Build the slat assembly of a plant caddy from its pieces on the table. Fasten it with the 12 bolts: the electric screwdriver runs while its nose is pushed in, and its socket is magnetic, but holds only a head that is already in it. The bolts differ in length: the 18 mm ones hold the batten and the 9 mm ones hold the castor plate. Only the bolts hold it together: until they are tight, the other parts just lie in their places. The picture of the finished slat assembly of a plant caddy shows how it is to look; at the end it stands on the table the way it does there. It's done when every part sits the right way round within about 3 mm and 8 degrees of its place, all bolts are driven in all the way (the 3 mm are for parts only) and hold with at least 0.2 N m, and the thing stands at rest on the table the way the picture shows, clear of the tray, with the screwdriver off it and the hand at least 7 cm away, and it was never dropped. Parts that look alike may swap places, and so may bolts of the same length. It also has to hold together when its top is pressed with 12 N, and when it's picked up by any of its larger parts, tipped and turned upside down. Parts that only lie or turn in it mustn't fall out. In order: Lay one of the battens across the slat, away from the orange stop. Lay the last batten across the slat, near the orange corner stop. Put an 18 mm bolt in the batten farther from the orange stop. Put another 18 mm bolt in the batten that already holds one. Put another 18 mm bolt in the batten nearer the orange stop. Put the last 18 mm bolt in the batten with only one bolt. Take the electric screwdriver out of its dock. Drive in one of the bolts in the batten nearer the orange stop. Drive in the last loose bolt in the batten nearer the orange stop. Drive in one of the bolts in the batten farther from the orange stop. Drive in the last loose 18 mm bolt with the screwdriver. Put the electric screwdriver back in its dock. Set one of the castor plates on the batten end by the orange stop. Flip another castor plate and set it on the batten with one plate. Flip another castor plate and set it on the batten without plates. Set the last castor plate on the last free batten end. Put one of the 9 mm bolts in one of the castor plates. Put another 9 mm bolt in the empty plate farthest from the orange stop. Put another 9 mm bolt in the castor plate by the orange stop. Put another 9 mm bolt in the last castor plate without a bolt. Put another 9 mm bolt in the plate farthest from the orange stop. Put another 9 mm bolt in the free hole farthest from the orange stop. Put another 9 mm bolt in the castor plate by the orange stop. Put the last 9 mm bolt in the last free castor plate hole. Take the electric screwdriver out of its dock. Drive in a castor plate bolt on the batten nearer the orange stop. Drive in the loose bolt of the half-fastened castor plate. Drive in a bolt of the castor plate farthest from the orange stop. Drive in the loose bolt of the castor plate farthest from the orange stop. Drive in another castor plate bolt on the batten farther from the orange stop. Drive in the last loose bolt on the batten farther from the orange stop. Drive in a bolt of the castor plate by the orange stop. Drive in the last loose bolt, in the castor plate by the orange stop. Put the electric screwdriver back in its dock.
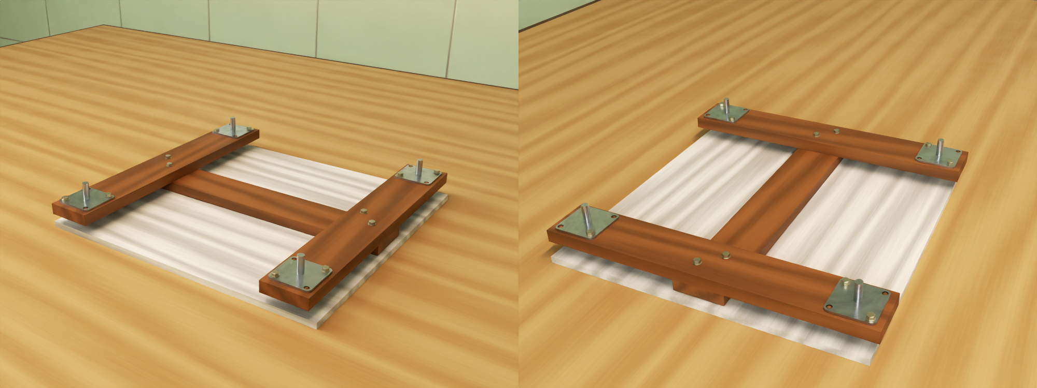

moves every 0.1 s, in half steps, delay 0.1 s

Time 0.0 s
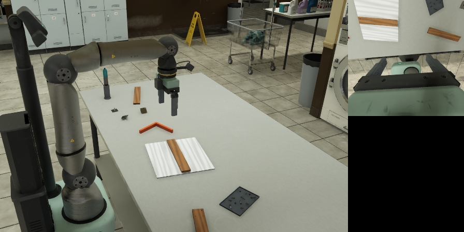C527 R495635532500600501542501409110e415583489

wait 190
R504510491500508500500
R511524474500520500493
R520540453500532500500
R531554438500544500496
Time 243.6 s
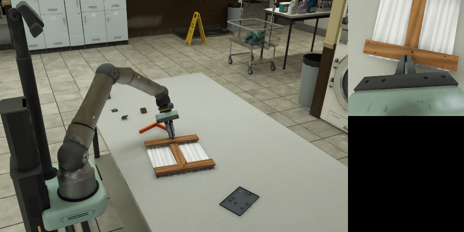C527 R498718622526586457414501449006e428623591

hold
hold
hold
hold
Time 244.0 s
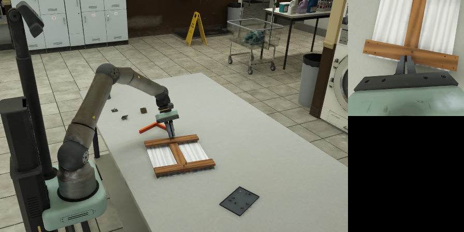C527 R498718622526586457414501449006e428623591

hold
hold
hold
hold
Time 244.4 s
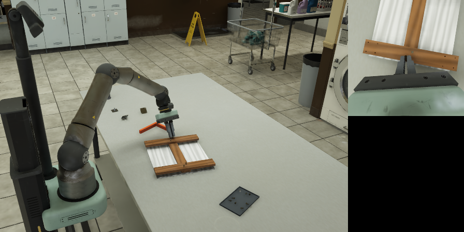C527 R498718622526586457414501449006e428623591

hold
hold
hold
hold
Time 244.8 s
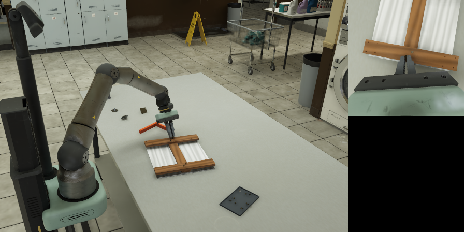C527 R498718622526586457414501449006e428623591

hold
hold
hold
hold
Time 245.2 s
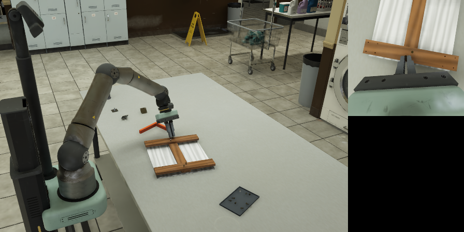C527 R498718622526586457414501449006e428623591

hold
hold
hold
hold
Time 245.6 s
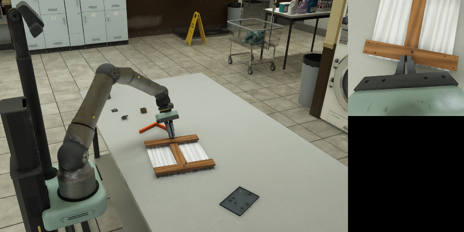C527 R498718622526586457414501449006e428623591

hold
hold
hold
hold
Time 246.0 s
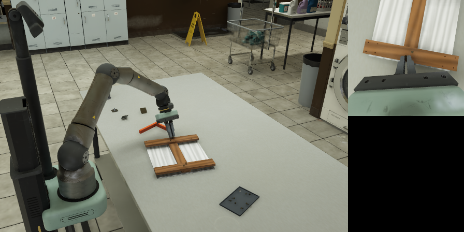C527 R498718622526586457414501449006e428623591

hold
hold
hold
hold
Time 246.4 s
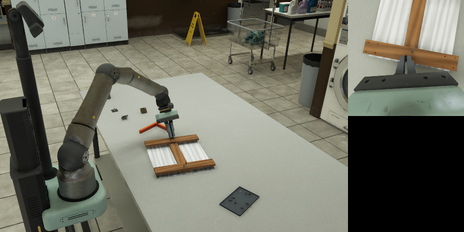C527 R498718622526586457414501449006e428623591

hold
hold
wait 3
R500500500500500500515
R500500500500500500505
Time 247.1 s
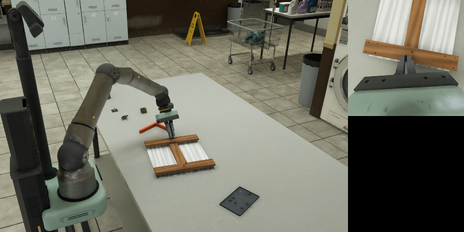C527 R498718622526586457414501449006e428623591

hold
hold
hold
R499484503502496499500
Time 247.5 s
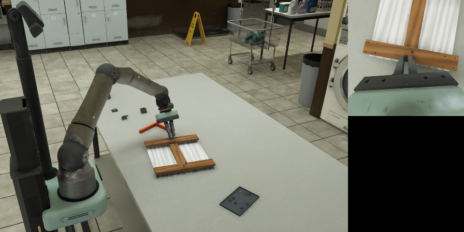C527 R498718622526586457414501449011e428623591

R495460507503492501504
R480440517507482505500
R462430531511472508506
R444432543514466509500
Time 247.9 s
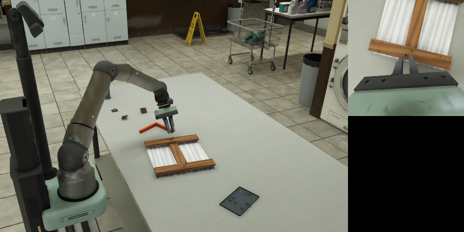C527 R495709625528589464420501440021e424614585

R432446552512466510507
R425454555510466510500
R424456558508466511506
R426456557507466514500
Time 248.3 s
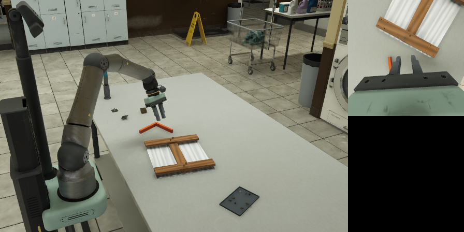C527 R480696636529593480439502421034e418606578

R426456557507468514506
R426456557507468514500
R423456556507466514507
R423458556506466515500
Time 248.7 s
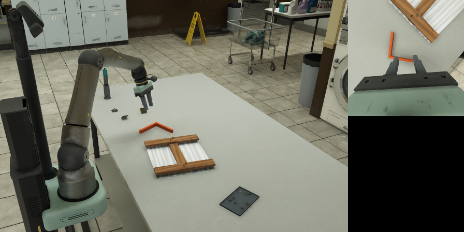C527 R463686649523597492461501408047e415603575

R422456557503466514506
R423458559503468514500
R424458558504468516506
R430460555501468515500
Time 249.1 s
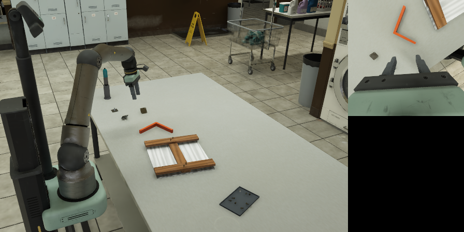C527 R446676662513599500486501401059e414605577

R435462553500468513504
R440466545500474513500
R453472536499480512500
R467480527499484507500
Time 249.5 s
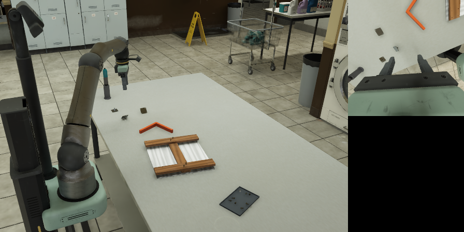C527 R432668673503600501508501400063e414611584

R478488518500490504500
R489494508
R497498504500498500504
hold
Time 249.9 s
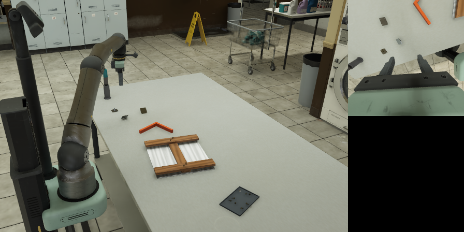C527 R428666676500600501514501401063e414614587

R500500500500500500497
hold
hold
hold
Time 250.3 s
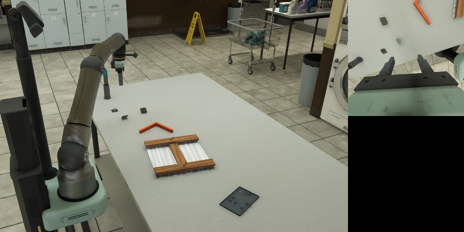C527 R427666676500600501515501401064e414614587

hold
hold
hold
hold
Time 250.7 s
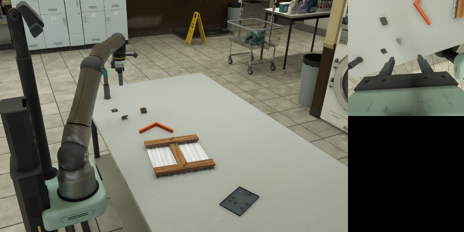C527 R428666676500600501515501401064e414614587

hold
hold
hold
hold
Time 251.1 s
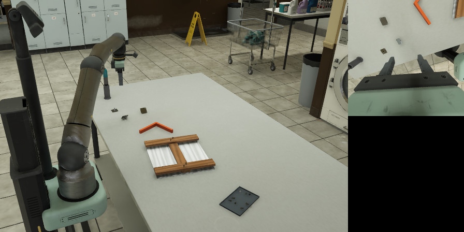C527 R428666676500600501515501401064e414614587

B500502500
B500509500
B500519500
B499530500
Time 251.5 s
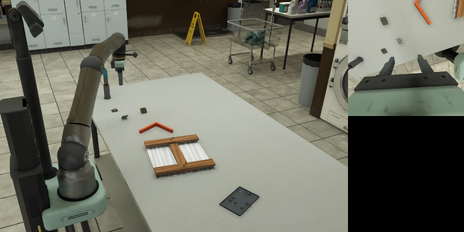C527 R427665678500600501515501401064e412614590

B499539500
B500546500
B499552500
B499558500
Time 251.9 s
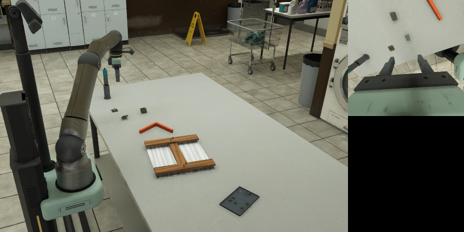C527 R420666692500600501515501401064e407614603

B500563500
B499565500
B498566500
B499566500
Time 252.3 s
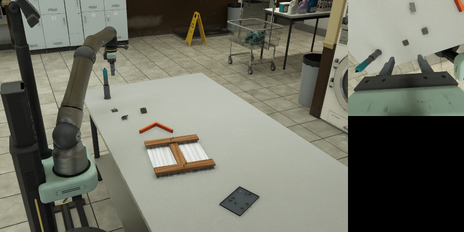C527 R408666717500600501515501401064e395614628

B500564499
B499560499
B499555500
B500549501
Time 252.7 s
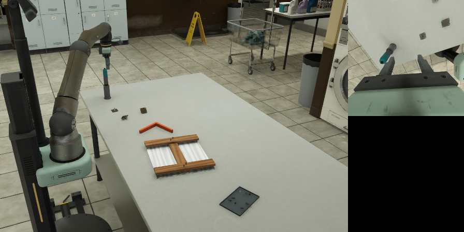C527 R395666746500600501515501401064e380614660

B499542500
B499533500
B500524500
B500515500
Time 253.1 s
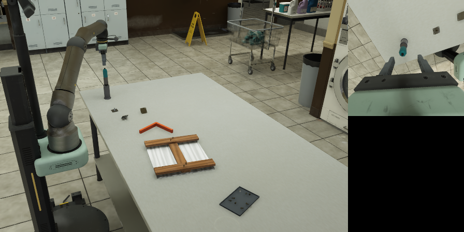C527 R388666761500600501515501401064e375614672

hold
hold
hold
hold
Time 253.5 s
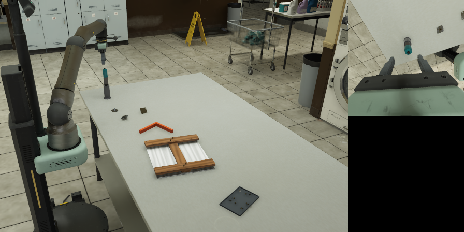C527 R387666764500600501515501401064e373614675

hold
hold
hold
hold
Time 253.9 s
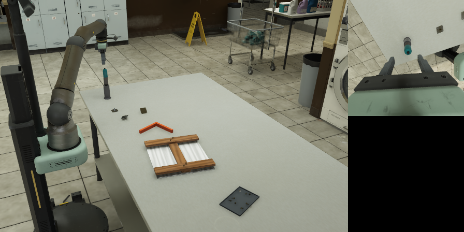C527 R387666764500600501515501401064e373614675

hold
hold
hold
hold
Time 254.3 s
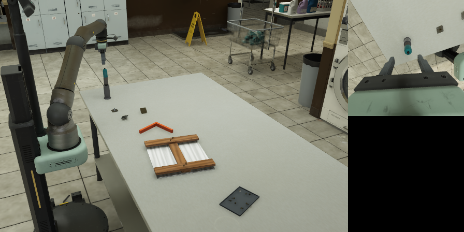C527 R387666764500600501515501401064e373614675

hold
hold
hold
hold
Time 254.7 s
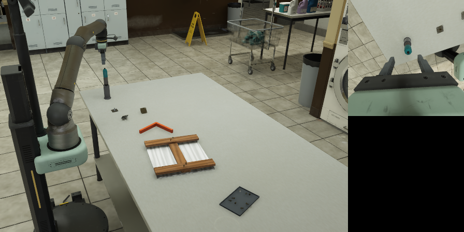C527 R387666764500600501515501401064e373614675

hold
hold
hold
hold
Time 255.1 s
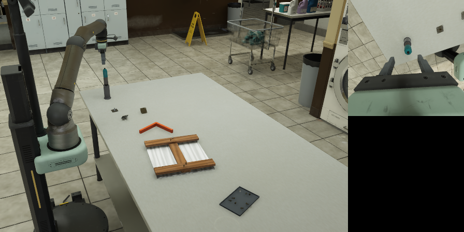C527 R387666764500600501515501401064e373614675

hold
hold
hold
hold
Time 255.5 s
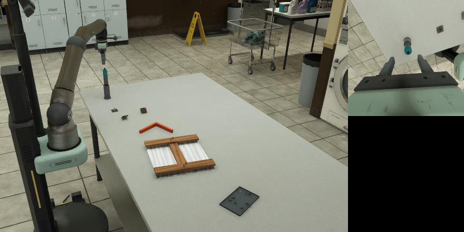C527 R387666764500600501515501401064e373614675

hold
hold
hold
hold
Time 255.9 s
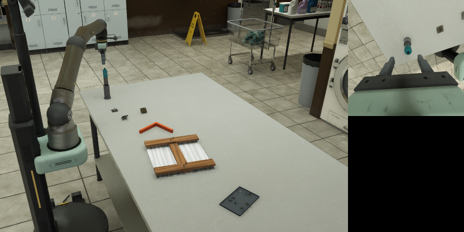C527 R387666764500600501515501401064e373614675

hold
hold
hold
hold
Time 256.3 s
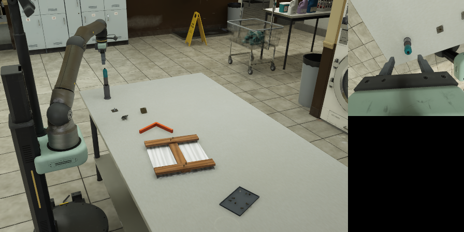C527 R387666764500600501515501401064e373614675

hold
hold
hold
hold
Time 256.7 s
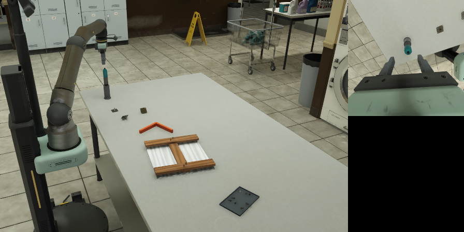C527 R387666764500600501515501401064e373614675

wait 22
R500504500500498500486
R503522494500490500500
R505540488500482500500
R504552491500486500500
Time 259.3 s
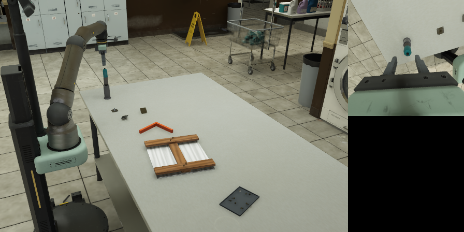C527 R387669763500600501520501402050e373613674

R500560496500494500500
R499566498
R499564498
R500560500
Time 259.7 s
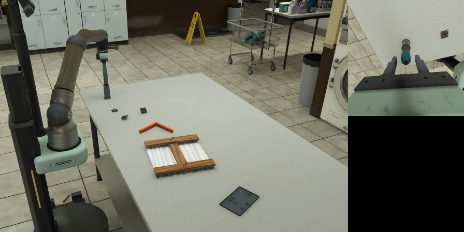C527 R387684762500600501525501403050e374613674

R500552500
R500536500
R501522502
R500512500
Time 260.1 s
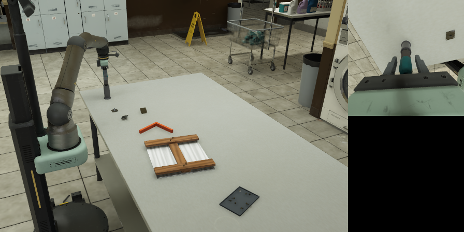C527 R387693762500600501525501403050e374614675

hold
hold
R501500502500500500460
R501500502500500500460
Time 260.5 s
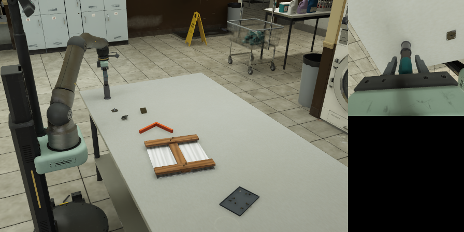C527 R387694762500600501525501403050e374614675

R500500500500500500460
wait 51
R498498501
R498480501
R500454500
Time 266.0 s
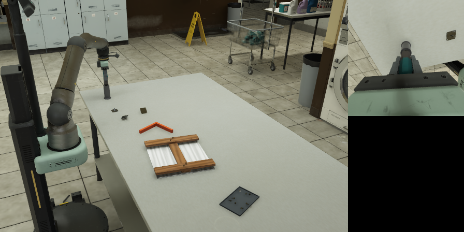C527 R387693763500600501525501403028e374614675

R501430497
R501418497
R502412499
R504412498
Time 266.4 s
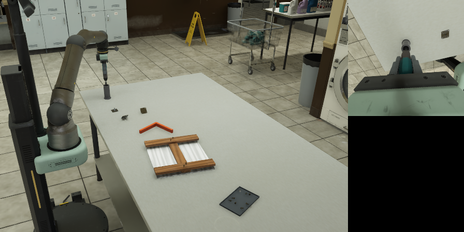C527 R387680762500600501525501403028e374612673

R521434475
R542466446
R559490428
R565504422
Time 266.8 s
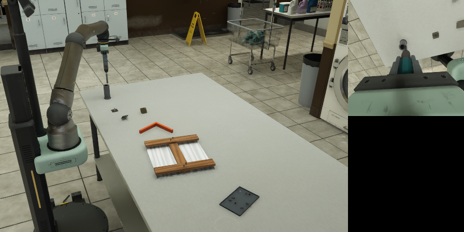C527 R394666754500600502525502403028e376604663

R566508420
R564506421
R563506419
R562508417
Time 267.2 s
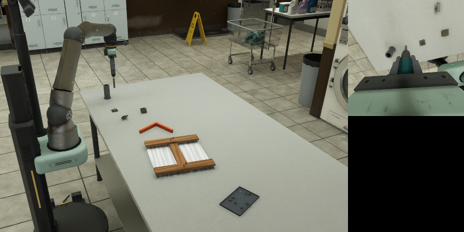C527 R407668739500600502525502403028e379597653

R563506414
R566504415498500501500
R569506416
R568508419
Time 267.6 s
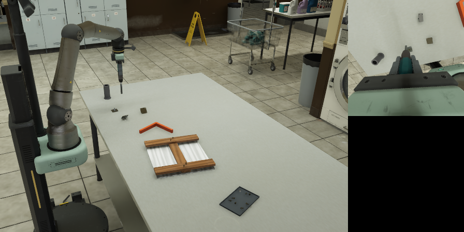C527 R423670717499600501525501403028e381591639

R566508420
R565508418
R565506418
R566506420
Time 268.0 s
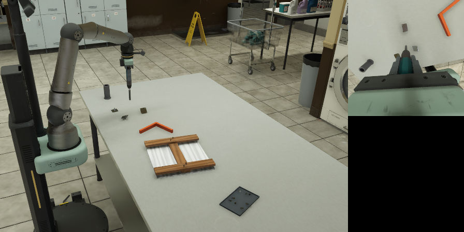C527 R438672699499600501525501403028e383589631

R564506421
R564504421
R564506421
R564508421
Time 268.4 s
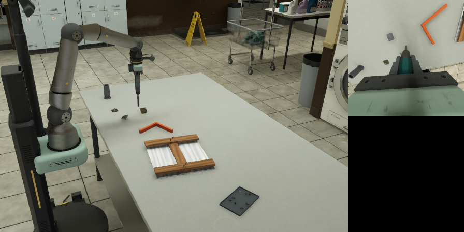C527 R453674681499600501525501403028e386588627

R566510420
R566510420
R566510420
R562510420
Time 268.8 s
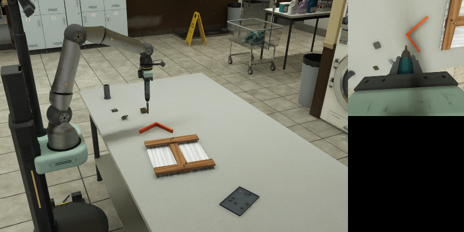C527 R467676663499600501525501403028e391589625

R562510417
R562510417
R563508419
R564508421
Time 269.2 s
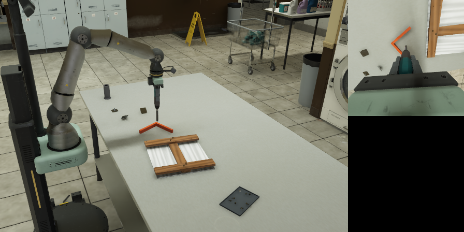C527 R480678647499600501525501403028e397591623

R564508423
R561506427e546522496
R551504439
R541504453
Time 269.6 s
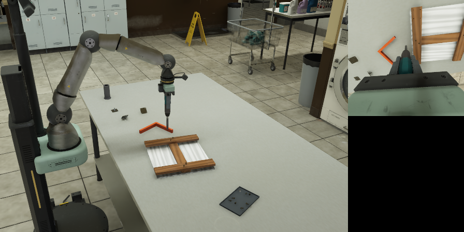C527 R494680629499600501525501403028e408596622

R529502464
R518500479
R509498491
hold
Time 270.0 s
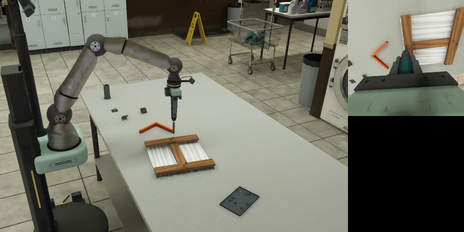C527 R501681621499600501525501403028e414599620

hold
hold
R500498500
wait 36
R499500498
R492504498
R486508496
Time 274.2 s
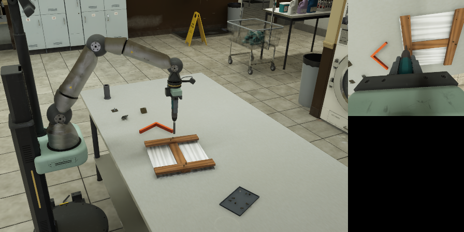C527 R501681621500600501525501403028e414599620

R489512497
R495516498
R500516500
R500516500
